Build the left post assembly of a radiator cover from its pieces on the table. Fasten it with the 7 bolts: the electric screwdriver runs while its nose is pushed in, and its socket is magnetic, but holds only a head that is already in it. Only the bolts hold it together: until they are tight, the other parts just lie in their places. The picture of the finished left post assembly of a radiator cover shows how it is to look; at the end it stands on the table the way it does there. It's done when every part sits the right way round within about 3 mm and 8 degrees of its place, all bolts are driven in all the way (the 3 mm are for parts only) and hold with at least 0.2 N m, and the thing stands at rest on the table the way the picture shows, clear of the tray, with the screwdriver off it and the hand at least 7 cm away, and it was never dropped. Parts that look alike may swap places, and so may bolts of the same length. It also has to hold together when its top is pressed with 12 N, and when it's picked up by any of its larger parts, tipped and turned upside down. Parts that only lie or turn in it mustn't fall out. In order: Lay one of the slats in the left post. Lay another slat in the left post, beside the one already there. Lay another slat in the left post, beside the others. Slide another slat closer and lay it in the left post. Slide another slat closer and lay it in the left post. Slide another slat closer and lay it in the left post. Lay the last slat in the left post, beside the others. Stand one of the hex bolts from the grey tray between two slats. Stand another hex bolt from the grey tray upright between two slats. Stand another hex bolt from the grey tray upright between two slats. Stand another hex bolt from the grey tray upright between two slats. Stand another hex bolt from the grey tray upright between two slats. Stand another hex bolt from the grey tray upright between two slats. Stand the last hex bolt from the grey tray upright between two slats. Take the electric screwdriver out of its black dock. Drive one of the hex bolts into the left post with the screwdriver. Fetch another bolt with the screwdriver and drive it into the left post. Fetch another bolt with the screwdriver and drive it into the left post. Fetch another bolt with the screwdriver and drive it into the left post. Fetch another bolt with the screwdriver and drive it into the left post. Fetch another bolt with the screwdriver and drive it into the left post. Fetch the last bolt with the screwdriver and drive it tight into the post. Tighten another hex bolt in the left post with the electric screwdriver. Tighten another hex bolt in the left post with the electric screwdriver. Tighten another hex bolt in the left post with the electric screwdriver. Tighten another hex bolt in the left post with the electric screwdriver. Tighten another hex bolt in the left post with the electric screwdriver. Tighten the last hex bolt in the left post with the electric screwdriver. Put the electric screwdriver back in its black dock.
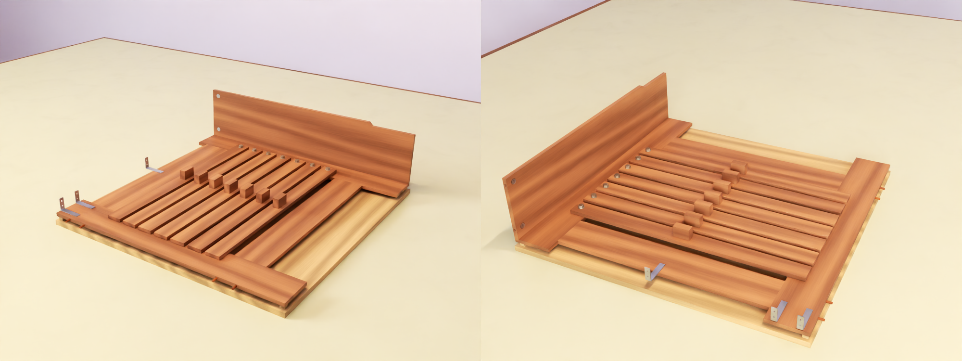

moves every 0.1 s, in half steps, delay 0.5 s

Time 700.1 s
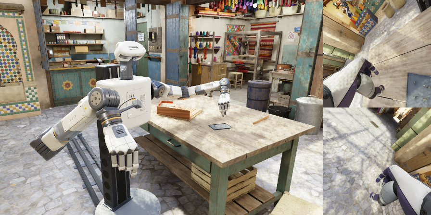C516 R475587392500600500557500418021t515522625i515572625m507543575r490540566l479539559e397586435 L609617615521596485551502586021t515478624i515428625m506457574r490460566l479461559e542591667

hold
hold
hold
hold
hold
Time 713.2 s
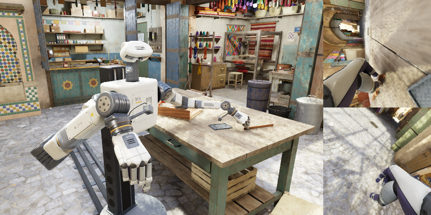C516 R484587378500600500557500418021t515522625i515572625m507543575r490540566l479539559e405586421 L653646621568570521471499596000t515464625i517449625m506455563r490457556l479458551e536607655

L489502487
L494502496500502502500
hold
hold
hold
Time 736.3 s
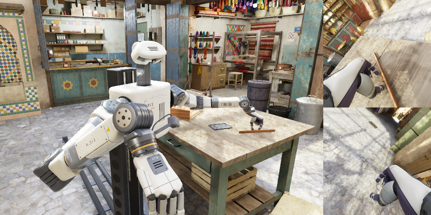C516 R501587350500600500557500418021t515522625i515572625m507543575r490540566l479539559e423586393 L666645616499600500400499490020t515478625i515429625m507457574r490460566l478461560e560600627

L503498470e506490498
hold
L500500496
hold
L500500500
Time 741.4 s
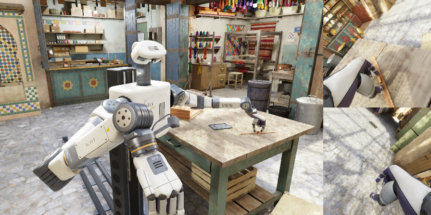C516 R501587350500600500557500418021t515522625i515572625m507543575r490540566l479539559e423586393 L667645608501600501400501491020t515478624i515429625m507457574r490460566l478461560e562599626

hold
L500502500t501501500
L500500500
L500498500t501495500i500505500
Lt500495500
Lt500495500i500505500
Lt500496500i500505500
Lt500496500i500505500
Lt500496500i501505500
Lt500496500i501505500
Lt500495500i501505500
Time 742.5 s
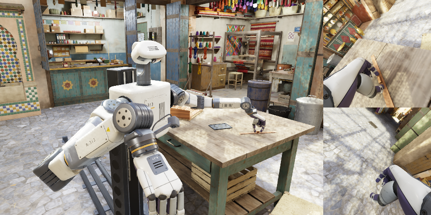C516 R501587350500600500557500418021t515522625i515572625m507543575r490540566l479539559e423586394 L667645608500600500400500491015t515475624i515432625m507457574r490460566l478461560e562599626

Lt500498499i500503499
Lt500494498i500507498m500500499r500500499l501500499
Lt501490496i502511496m500500497r500500497l501500497
Lt501488496
Lt501488497i502511496m500500497r500500497l501500497
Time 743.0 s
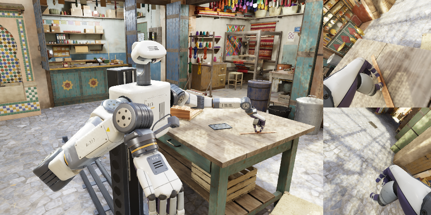C516 R501587350500600500557500418021t515522625i515572625m507543575r490540566l479539559e423586394 L667645608501600501400501491007t515469625i516439626m507457574r490460566l478461560e562599626

Lm500500497r500500497l500500498
L500498500m500500497r500500497l500500498
L500494500m500500497r500500497l500500498
L500488500m500500497r500500497l500499498
L500482500m500500497l500499498
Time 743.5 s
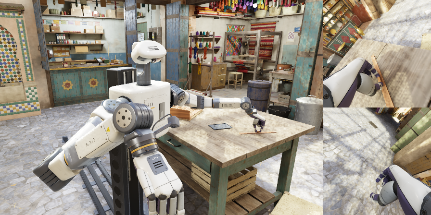C516 R501587350500600500557500418021t515522625i515572625m507543575r490540566l479539559e423586394 L667645608500600501400501491005t515468624i516440625m507456572r490460563l479461557e562599626

L500474500m500500497r500499498l500499498
L502468500m500500497l500499498
L500470500m500499498
L500482500r499499499l500499499
Lm500499499
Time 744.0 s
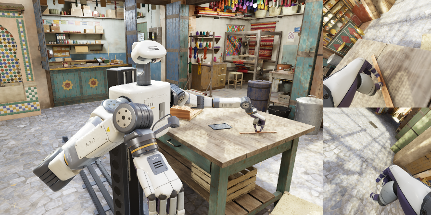C516 R501587350500600500557500418021t515522625i515572625m507543575r490540566l479539559e423586393 L667644608500600501400500491005t515468624i516440625m507456567r490460559l479460554e562599626

Lr499499499
Lr500498499
hold
hold
hold
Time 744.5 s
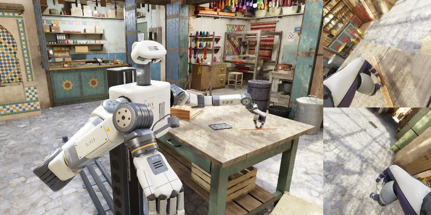C516 R501587350500600500557500418021t515522625i515572625m507543575r490540566l479539559e423586394 L667637608501600501400501491005t515468624i516440625m507455563r490459557l479459551e562597627

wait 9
Lt502488497
hold
hold
hold
hold
hold
hold
hold
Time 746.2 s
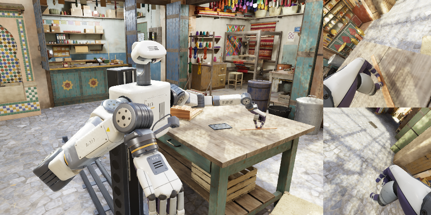C516 R501587350500600500557500418021t515522625i515572625m507543575r490540566l479539559e423586393 L667637608501600501400501491006t516468624i516440625m507455563r490457556l478458551e562597627

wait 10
L500498500t500489497i501510497
L500482498t500490497i501509497
L500464498t500491497
L500442500i501508498
L500428500t501492498
L500424500
L500432500t501493498m500500501e510472502
L500450500r500500501
L500464500
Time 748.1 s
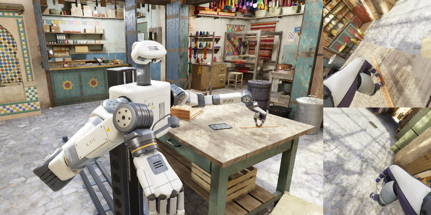C516 R501587350500600500557500418021t515522625i515572625m507543575r490540566l479539559e423586394 L667633608501600501400501491006t515468624i516440625m507455563r490457556l478458551e563596627

L500482500l500500501
hold
L500500500
hold
hold
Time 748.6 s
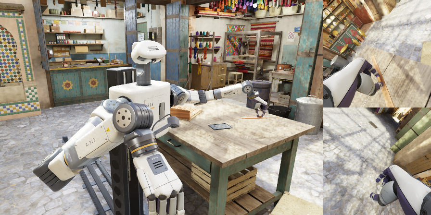C516 R501587350500600500557500418021t515522625i515572625m507543575r490540566l479539559e423586393 L667616608501600501400501491006t515468624i515440626m507455563r490457556l478458551e565591627

hold
B499500502
B499500509
Lm500500501 B497501519
B496501531
B494502542
B493503551
B492504558
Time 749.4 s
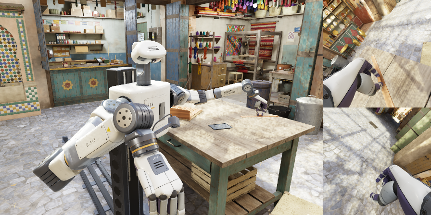C516 R502587350500600500557500418021t515522625i515572625m507543575r490540566l479539559e423586393 L666615609500600501400501491006t515468624i515440626m507455563r490457557l478458552e565590627

B491504565
B490505572
B490506575
B490507578
B490508579
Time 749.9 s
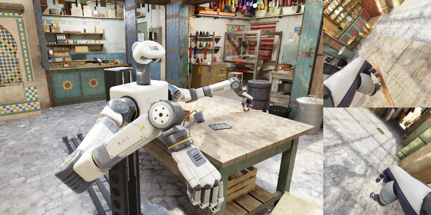C516 R526587360500600500569500427021t515522625i515572625m507543575r490540566l479539559e439586391 L651615640500600501403501476006t515468624i515440626m507455564r490457557l478458552e551590641

B491508579
B492508577
B492508573
B493508569
B495508562
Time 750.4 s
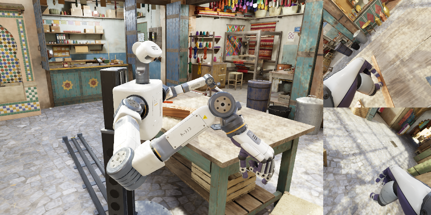C516 R563587384500600500584500446021t515522625i515572625m507543575r490540566l479539559e474586394 L616615687500600500412501453006t515468624i515440626m507455564r490457557l478458552e515590665

B496507554
B497505544
B498504535
B498503525
B499502514
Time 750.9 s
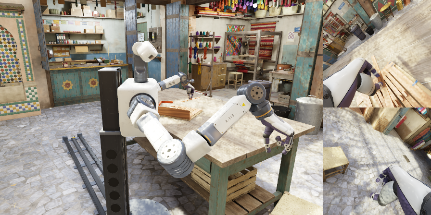C516 R600587427500600500597500474021t515522625i515572625m507543575r490540566l479539559e510586408 L559615732500600501430501429006t515468624i515440626m507455564r490457557l478458552e474590680

hold
hold
hold
hold
hold
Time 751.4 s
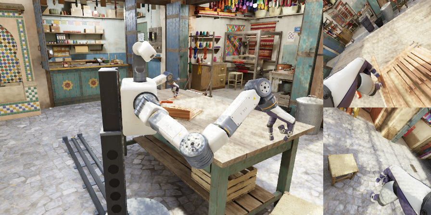C516 R613587450500600500599500488021t515522625i515572625m507543575r490540566l479539559e528586420 L530615746500600501440501420006t515468624i516440626m507455564r490457557l478458552e450590683

Lt500493498
hold
hold
hold
hold
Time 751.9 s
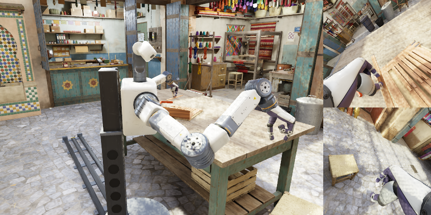C516 R613587451500600500599500488021t515522625i515572625m507543575r490540566l479539559e529586421 L530615746500600501441501420006t515468624i516440626m507455564r490457557l478458552e449590683

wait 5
L500500492500498500500
L501502476500494500500
L502510458500490500500
L505520442500486500500
L505532446498486500500
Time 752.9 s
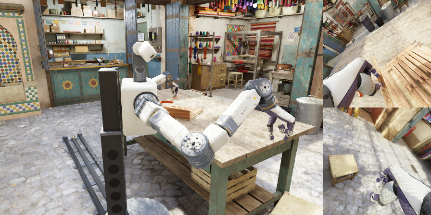C516 R614587451500600500599500488021t515522625i515572625m507543575r490540566l479539559e529586421 L530615746500600501441501420006t515468624i516440626m507455564r490457557l478458552e449590683

L502544466
L501554486
L500556496
L500554500e490512494
L500552500
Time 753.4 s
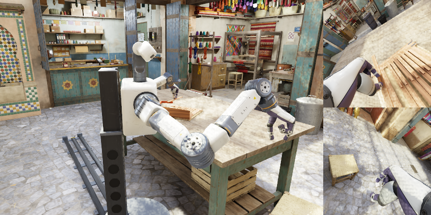C516 R614587451500600500599500488021t515522625i515572625m507543575r490540566l479539559e529586421 L531617737500600501447501415006t515468624i516440626m507455564r490457557l478458552e447594681

L500546500t501493499
L500536500
L500526500
Lt501493498
hold
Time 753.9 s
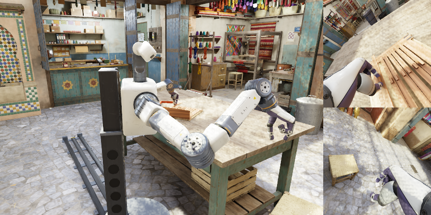C516 R614587451500600500599500488021t515522625i515572625m507543575r490540566l479539559e529586421 L531631734500600500449500414006t515468624i516440626m507455564r490457557l478458552e444599679

hold
L500500500
hold
hold
hold
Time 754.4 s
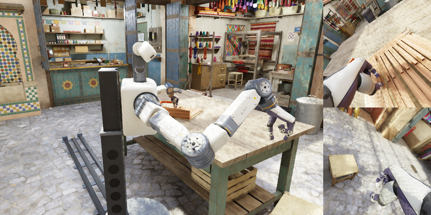C516 R614587451500600500599500488021t515522625i515572625m507543575r490540566l479539559e529586421 L531638734500600500449500414006t515468625i516440626m507455564r490457557l478458552e444601678

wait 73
L500502500500498498500
L496504496
L494508494500500498500
L496512496
L498514498
L500512500
L500508500
L500504500
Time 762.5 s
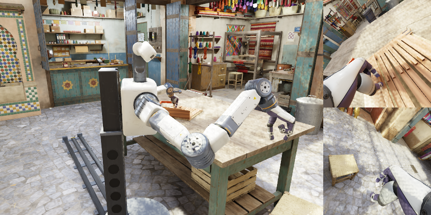C516 R614587451500600500599500488021t515522625i515572625m507543575r490540566l479539559e529586421 L531638734501600500450501414006t515468624i516440626m507455564r490457557l478458552e443602677

L500502500
hold
hold
L500502500
hold
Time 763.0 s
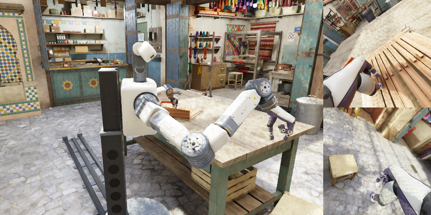C516 R614587451500600500599500488021t515522625i515572625m507543575r490540566l479539559e529586421 L530641733501600500449501414006t515468624i516440626m507455564r490457557l478458552e442604676

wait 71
L502502500
L506502498
L506502498
L506502498t500496499i500503498r500501501l501501500
Lt499500500i500498500m500501503r500501503l501501502
Lt499504501i499494501m500501504l500501503
Lt500509500i499489501m499501505r500501504l500501504
Lt500510500m499501505r500501504l500501504
L498500500t500510500i500495500m499501504r500501505l501501504
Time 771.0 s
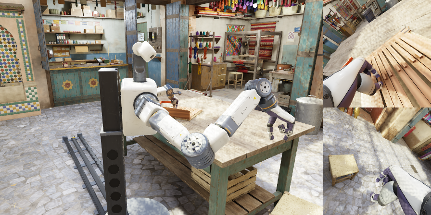C516 R614587451500600500599500488021t515522625i515572625m507543575r490540566l479539559e529586421 L531641733501600500449501414003t516467624i516443625m507455565r490457557l478458552e443604677

Lt500506500i500498500m500500503
L500500500t500502500m500500502
Lt500502500i500496500l500500501
Lm500500501
L500498500t500501500
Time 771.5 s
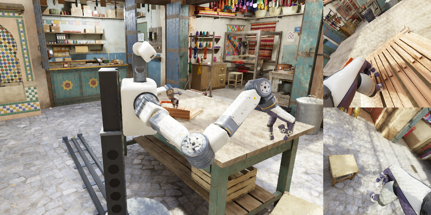C516 R614587451500600500599500488021t515522625i515572625m507543575r490540566l479539559e529586421 L531641733501600500449501414014t515473624i515434625m506456570r490459562l478460556e443604677

L500494500r500501501
L500490500t500499500
L500482500
L500476500e498488504
L500470500
